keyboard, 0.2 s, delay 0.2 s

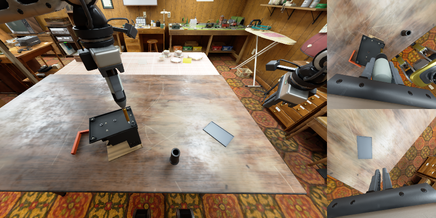R 405 286 309, 10 95 30, 54 -31 78, 8. L -137 191 261, 0 100 -1, 57 0 -82, 37. Base. Head 0 46. Camera 564, 0 72 70, 100 0 0

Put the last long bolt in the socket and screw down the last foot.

R> d1 r1 L> x10
